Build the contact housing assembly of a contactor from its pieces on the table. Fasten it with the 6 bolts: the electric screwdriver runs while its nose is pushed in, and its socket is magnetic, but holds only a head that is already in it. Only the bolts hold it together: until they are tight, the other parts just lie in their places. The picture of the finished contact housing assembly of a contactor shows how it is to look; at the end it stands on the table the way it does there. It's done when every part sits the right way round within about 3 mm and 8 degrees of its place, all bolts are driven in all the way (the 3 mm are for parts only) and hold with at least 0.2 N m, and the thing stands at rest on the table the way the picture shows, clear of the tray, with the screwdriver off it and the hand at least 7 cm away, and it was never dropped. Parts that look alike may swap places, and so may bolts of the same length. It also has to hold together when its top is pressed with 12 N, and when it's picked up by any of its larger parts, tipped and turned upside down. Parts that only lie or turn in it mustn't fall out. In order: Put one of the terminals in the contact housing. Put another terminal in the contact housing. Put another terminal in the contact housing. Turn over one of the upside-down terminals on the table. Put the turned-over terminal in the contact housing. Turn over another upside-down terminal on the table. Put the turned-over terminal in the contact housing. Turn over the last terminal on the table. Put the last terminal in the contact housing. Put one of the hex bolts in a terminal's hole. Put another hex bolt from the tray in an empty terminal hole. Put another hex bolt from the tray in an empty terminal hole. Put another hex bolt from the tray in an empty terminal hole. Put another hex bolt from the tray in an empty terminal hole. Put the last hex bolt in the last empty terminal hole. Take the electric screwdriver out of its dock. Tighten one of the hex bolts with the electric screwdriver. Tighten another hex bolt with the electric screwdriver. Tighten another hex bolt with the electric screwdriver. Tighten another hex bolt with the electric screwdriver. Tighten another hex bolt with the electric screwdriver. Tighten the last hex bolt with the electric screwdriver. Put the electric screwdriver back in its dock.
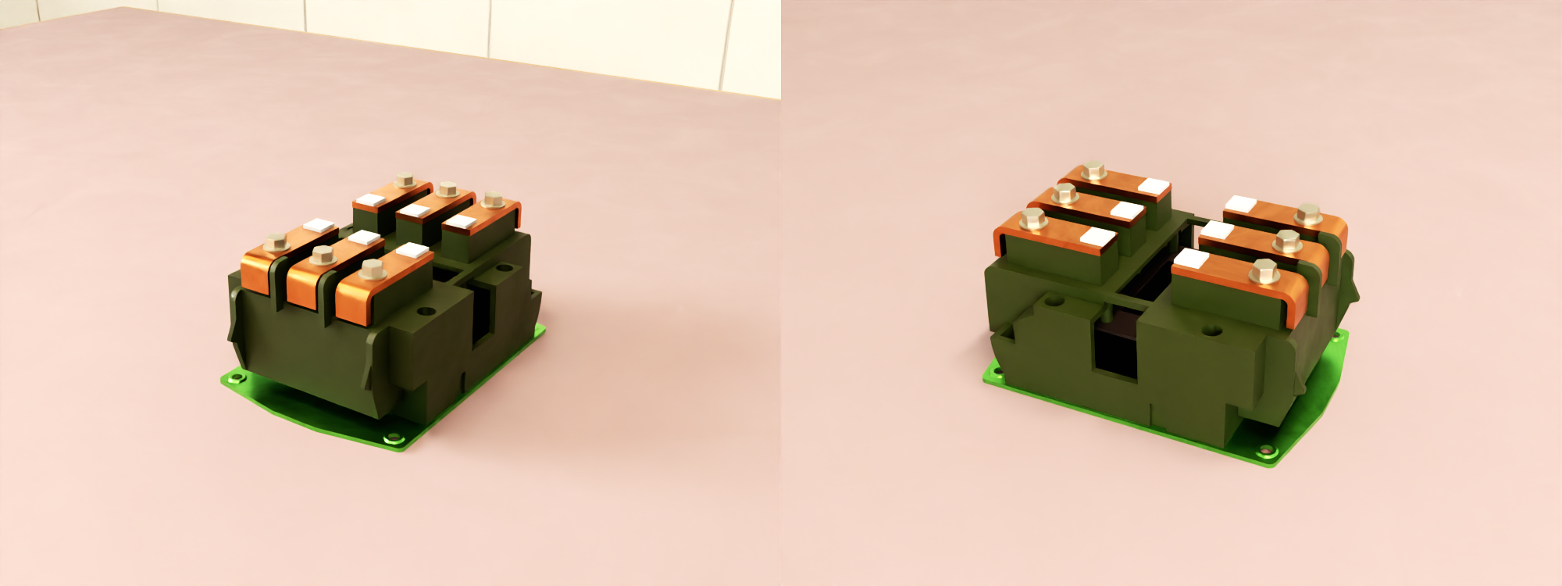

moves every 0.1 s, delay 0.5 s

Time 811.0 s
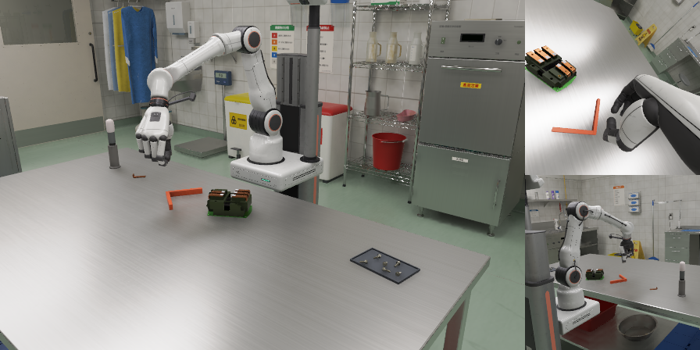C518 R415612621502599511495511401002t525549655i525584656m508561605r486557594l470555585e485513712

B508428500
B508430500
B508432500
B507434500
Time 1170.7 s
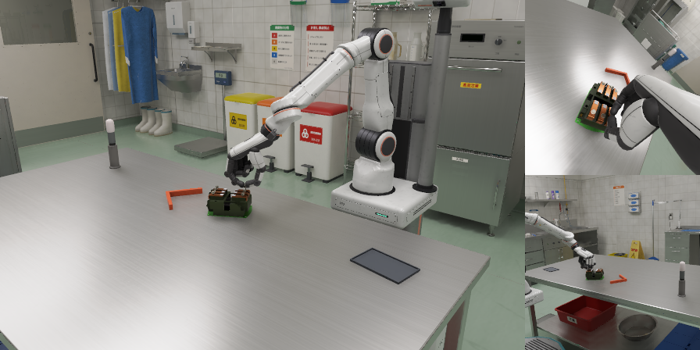C518 R487626598500600498404501528000t524554655i526578657m509562601r486557590l470556581e597514645

hold
R501502500
R501502500
hold
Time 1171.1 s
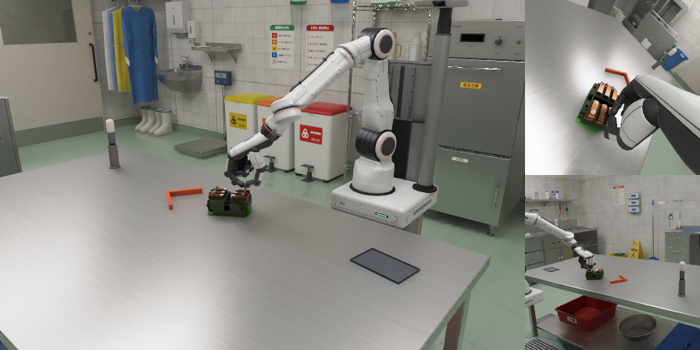C518 R487626598500600498404501528000t524554655i526578657m509562601r486557590l470556581e597514645

hold
hold
hold
Ri500499500
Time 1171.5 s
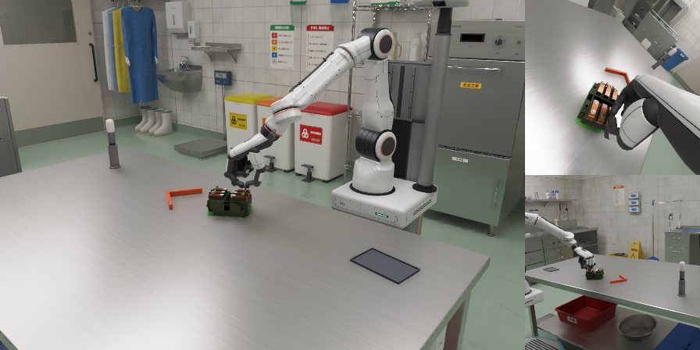C518 R487627598500600498404501528000t524554655i526578657m509562601r486557590l470556581e597514645

hold
Rt500499500i500501500
R500498500
R500496500t500498500i500501500
R501493501t500499500i499502500m500500502r500500502l500500501
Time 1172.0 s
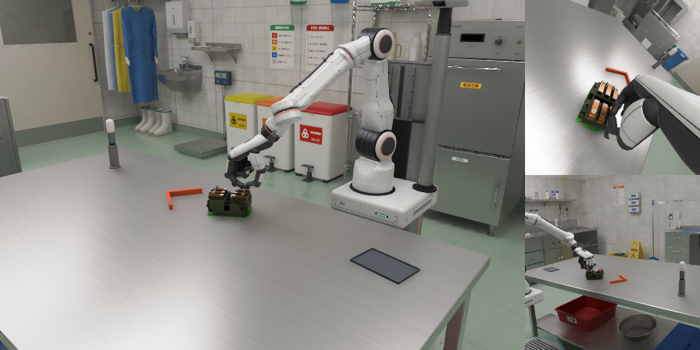C518 R487628598500600498404501528000t524554655i526578657m509562601r486557590l470556581e597514645

R501491502m500500503r500500503l500499502
R501490504t500501500i500501500
R502490506m500500502r500500502l500499502
R502490508
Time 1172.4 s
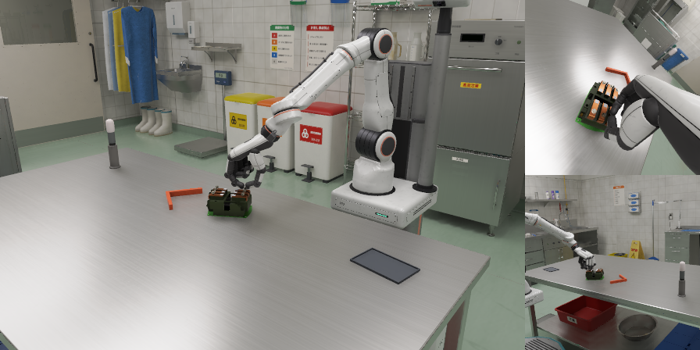C518 R487627598500600498404501528000t524553655i526579657m509562601r486557590l470556581e597514645

R502492509m500500501r500500501l500500501
R502495507
hold
hold
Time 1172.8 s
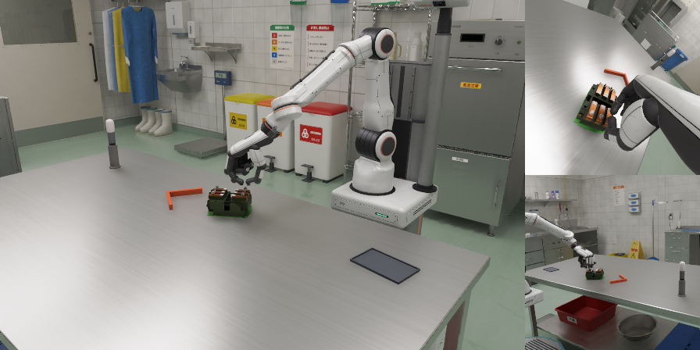C518 R487624599500600498404501528000t524553655i526580657m509562604r486557592l470556583e599514646

hold
R500499500
hold
hold
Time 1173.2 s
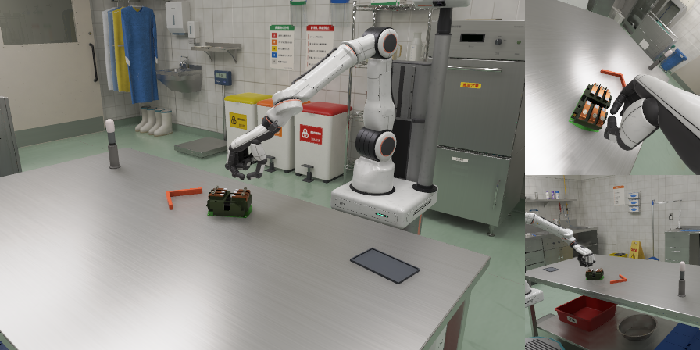C518 R488621602500600498404501528000t524554655i526580657m509562605r486557593l470555584e602514648

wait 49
R500498500
R500491500
R501482500
R501476500
R500477500
R500486500
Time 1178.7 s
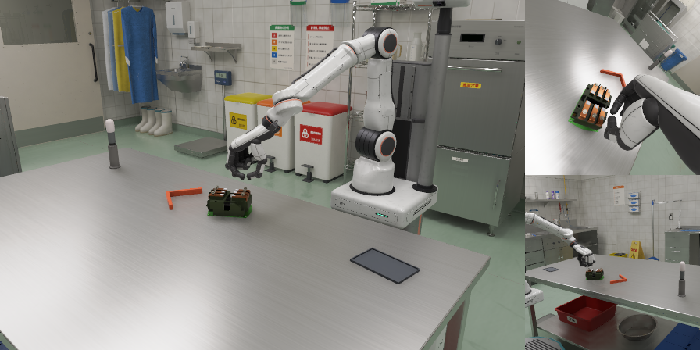C518 R488621602500600498404501528000t524554655i526580657m509562605r486557593l470555584e602514648

hold
R500499500
hold
hold
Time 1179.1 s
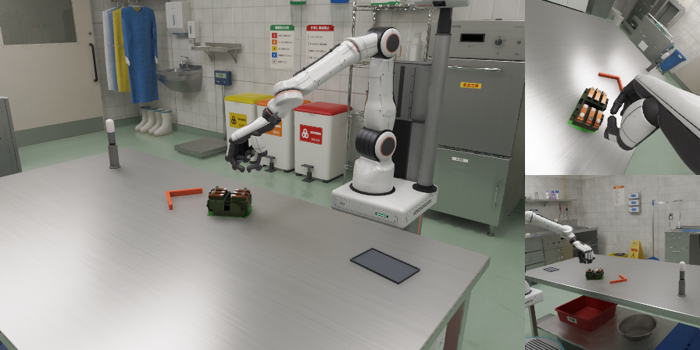C518 R488612602500600498404500528000t524554655i526580657m509562605r486557593l470555584e605514650

B500496500
B500484500
B500469500
B501457500
B501448500
